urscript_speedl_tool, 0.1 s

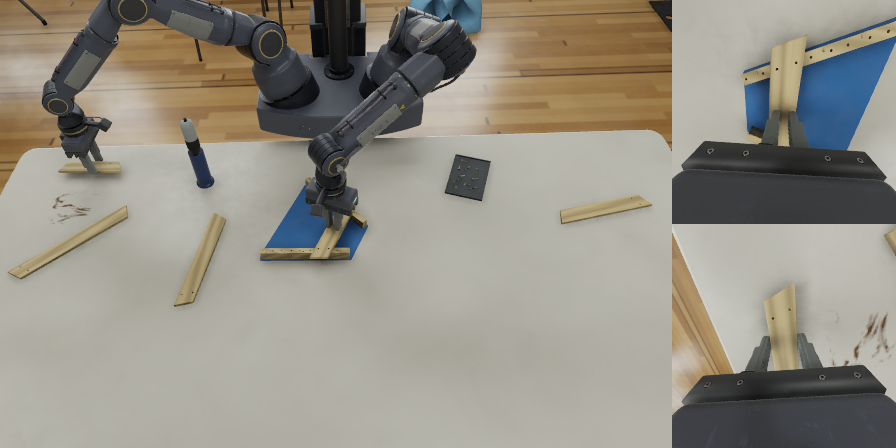R -693 978 1031, 0 100 0, -4 0 -100, 38. L -40 964 790, 1 100 0, -92 1 40, 12. Base. Camera 1011, -3 77 63, 100 4 0

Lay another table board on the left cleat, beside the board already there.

speedl(in_tool([0.020, 0.010, -0.086, 0.00, 0.01, -0.09]), a=5) # right
rq_move(180) # right
speedl(in_tool([-0.022, -0.032, -0.082, 0.00, -0.01, -0.09]), a=5) # left
rq_move(134) # left
set_base([0.000, 0.000, 0.00])
